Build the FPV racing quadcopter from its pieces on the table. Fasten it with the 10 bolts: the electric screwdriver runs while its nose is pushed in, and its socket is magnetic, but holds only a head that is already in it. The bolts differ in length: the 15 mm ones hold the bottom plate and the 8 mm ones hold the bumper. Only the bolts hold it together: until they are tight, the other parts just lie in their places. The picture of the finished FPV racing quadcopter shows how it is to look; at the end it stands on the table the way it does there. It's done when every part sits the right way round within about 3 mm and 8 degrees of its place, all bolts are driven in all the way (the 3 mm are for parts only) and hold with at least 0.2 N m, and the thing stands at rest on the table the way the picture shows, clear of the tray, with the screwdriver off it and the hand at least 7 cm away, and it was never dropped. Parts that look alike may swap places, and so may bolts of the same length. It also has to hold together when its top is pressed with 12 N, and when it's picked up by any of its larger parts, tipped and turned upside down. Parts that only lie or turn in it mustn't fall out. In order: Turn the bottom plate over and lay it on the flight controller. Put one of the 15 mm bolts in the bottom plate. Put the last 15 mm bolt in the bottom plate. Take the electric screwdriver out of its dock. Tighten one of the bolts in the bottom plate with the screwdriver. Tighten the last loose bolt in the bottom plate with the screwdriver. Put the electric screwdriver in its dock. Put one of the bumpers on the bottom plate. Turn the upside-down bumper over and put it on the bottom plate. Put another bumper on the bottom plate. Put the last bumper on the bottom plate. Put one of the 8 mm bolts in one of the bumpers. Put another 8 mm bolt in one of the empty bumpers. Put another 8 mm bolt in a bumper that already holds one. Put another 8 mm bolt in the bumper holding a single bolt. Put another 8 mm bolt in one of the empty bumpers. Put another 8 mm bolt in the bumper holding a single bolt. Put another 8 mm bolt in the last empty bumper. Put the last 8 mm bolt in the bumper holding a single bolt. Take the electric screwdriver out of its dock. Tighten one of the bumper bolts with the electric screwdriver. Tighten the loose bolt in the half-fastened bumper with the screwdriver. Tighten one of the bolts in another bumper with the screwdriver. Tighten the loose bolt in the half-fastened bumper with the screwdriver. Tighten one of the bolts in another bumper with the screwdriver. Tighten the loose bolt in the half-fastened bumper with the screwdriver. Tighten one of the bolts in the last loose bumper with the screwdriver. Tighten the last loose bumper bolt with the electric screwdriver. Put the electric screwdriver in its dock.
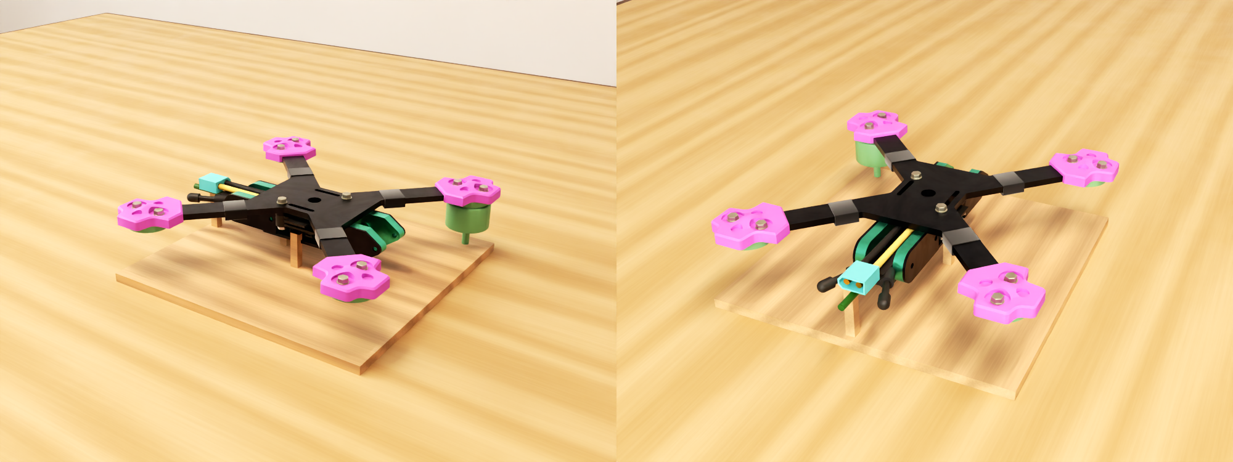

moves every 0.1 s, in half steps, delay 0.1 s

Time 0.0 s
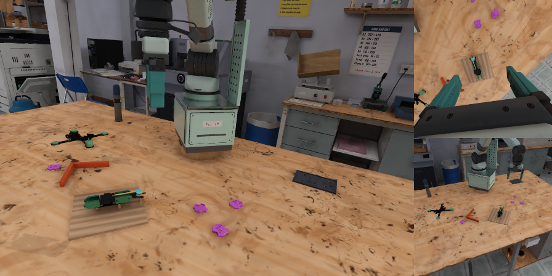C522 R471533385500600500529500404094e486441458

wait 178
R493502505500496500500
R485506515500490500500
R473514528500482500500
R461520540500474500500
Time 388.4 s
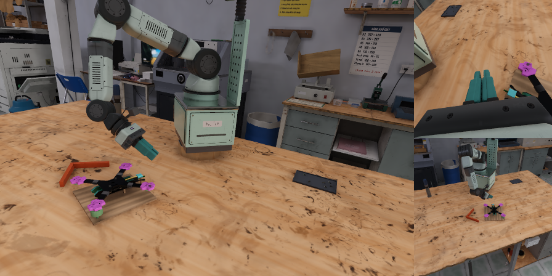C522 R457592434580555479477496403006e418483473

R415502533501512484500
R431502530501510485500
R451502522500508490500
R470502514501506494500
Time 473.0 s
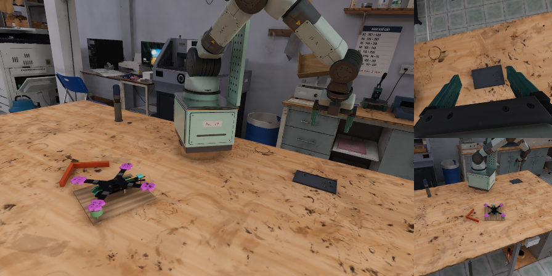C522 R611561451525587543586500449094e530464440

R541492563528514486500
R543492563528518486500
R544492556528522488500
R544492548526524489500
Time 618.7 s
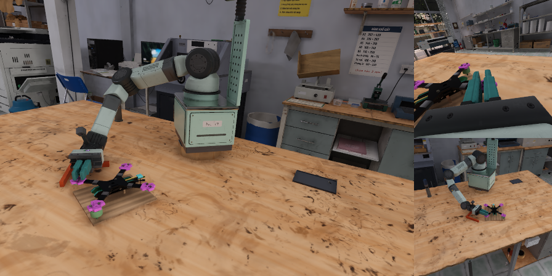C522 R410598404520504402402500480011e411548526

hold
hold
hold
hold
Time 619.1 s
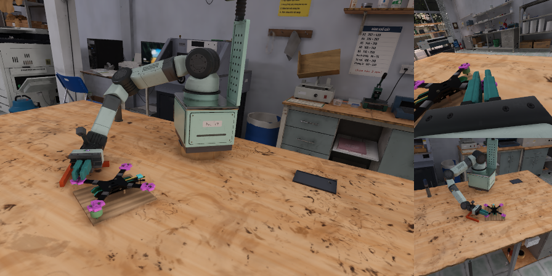C522 R410598404520504402402500480011e411548526

hold
hold
hold
hold
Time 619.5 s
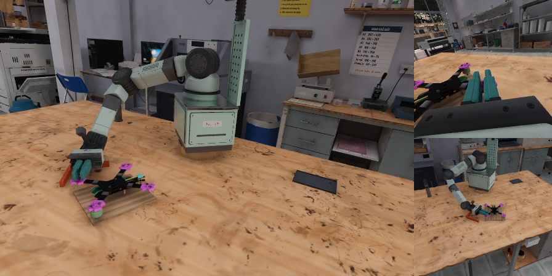C522 R410598404520504402402500480011e411548526

hold
hold
hold
hold
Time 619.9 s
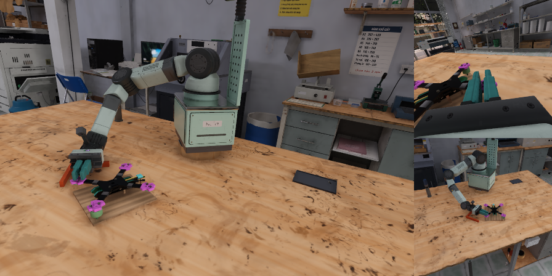C522 R410598404520504402402500480011e411548526

hold
hold
hold
hold
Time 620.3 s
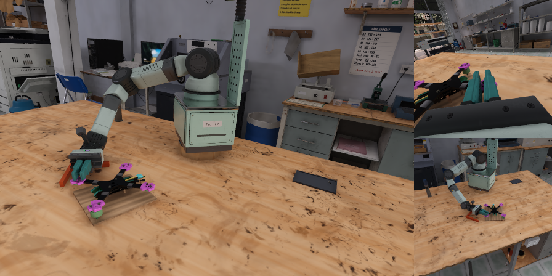C522 R410598404520504402402500480011e411548526

hold
hold
hold
hold
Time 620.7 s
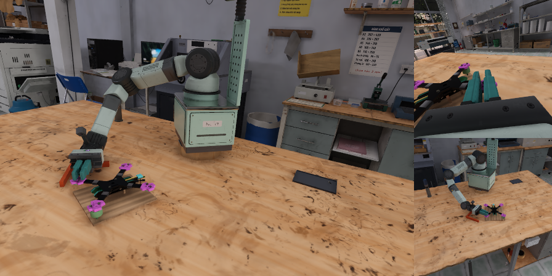C522 R410598404520504402402500480011e411548526

hold
hold
hold
hold
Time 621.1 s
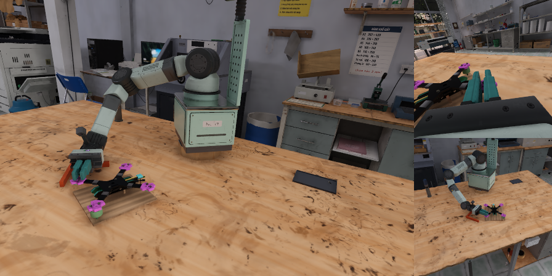C522 R410598404520504402402500480011e411548526

hold
hold
hold
hold
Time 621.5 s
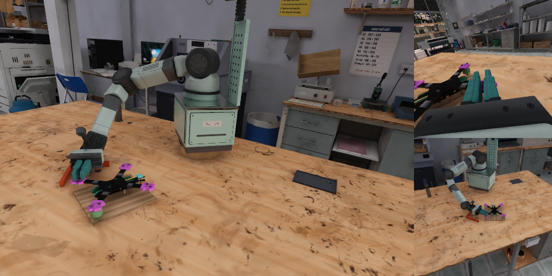C522 R410598404520504402402500480011e411548526

hold
hold
hold
hold
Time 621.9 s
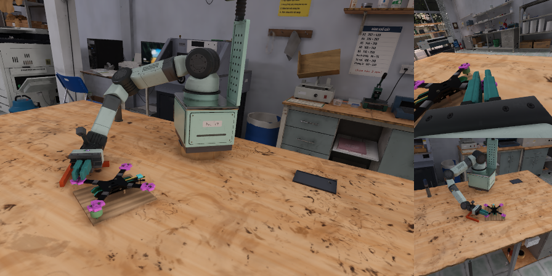C522 R410598404520504402402500480011e411548526

hold
hold
hold
hold
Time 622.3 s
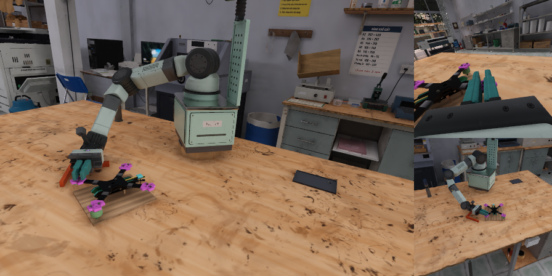C522 R410598404520504402402500480011e411548526

hold
hold
hold
hold
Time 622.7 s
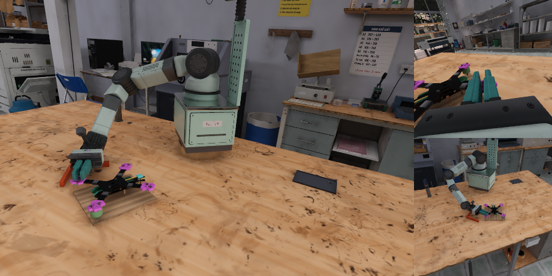C522 R410598404520504402402500480011e411548526

hold
hold
hold
hold
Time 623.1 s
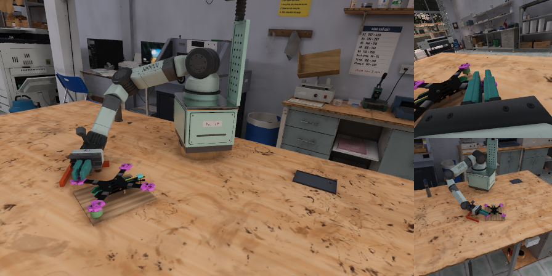C522 R410598404520504402402500480011e411548526

hold
hold
hold
hold
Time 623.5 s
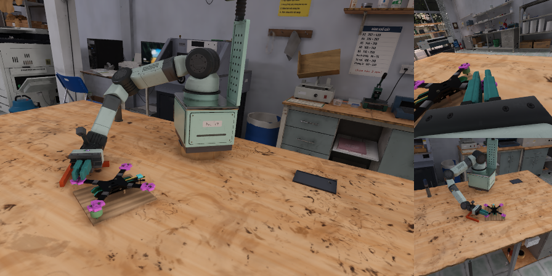C522 R410598404520504402402500480011e411548526

hold
hold
hold
hold
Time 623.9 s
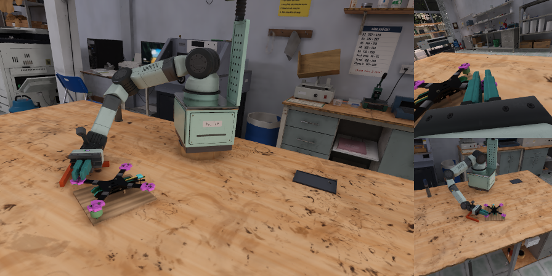C522 R410598404520504402402500480011e411548526

hold
hold
hold
hold
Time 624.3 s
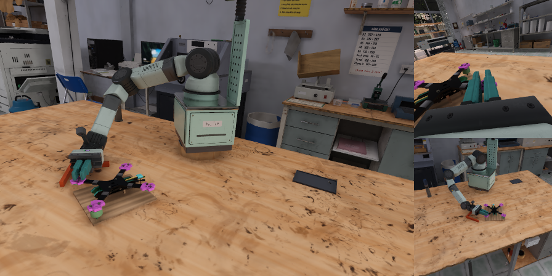C522 R410598404520504402402500480011e411548526

hold
hold
hold
R500500500
